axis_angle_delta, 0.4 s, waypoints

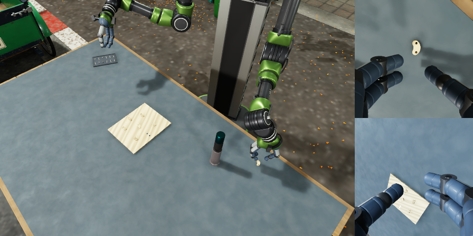R 402 -542 258, 55 8 -83, -82 -15 -55, 25, tips 0 -21 145, 12 20 147, -12 20 147. L 566 333 76, 0 0 -100, -18 98 0, 26, tips 0 22 146, 12 -21 147, -12 -21 147. Base. Camera 1194 251 992, -56 -28 -78, -44 90 0

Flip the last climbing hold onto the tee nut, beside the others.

right position: 0.0 0.0 0.0; gripper: 2.5; thumb: 0.0 0.0 0.0; index: 0.0 0.1 0.0; middle: 0.0 0.0 0.0
left position: -0.7 0.1 -2.5; rotation: 0.02 0.02 1.00 2.6; gripper: 2.1; thumb: 0.0 -0.4 -0.1; index: 0.0 0.3 -0.1; middle: 0.0 0.4 -0.1
base: 0.0 0.0 0.0
